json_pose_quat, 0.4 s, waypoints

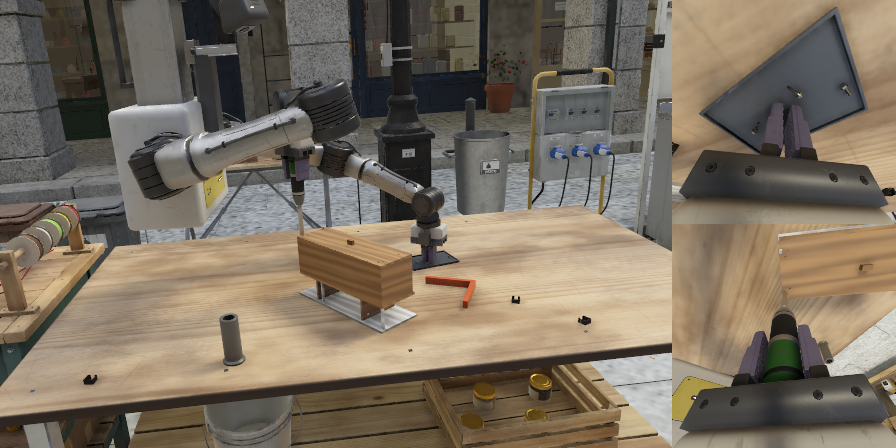R 295 21 326, 0 0 -100, 73 -69 1, 33. L 648 186 15, 1 1 -100, 90 -44 0, 7. Base. Camera 434 -1362 629, -3 95 -30, 100 2 -6
{"right": {"position": [0.295, 0.021, 0.326], "rotation": [0.003, 0.918, 0.396, 0.001], "gripper": 0.033}, "left": {"position": [0.648, 0.186, 0.015], "rotation": [0.003, -0.849, -0.528, -0.008], "gripper": 0.007}, "base": [0.000, 0.000, 0.000]}

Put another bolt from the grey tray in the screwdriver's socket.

{"right": {"position": [0.294, 0.021, 0.323], "rotation": [0.003, 0.920, 0.391, 0.000], "gripper": 0.001}, "left": {"position": [0.646, 0.186, 0.013], "rotation": [0.006, -0.849, -0.528, -0.009], "gripper": 0.000}}
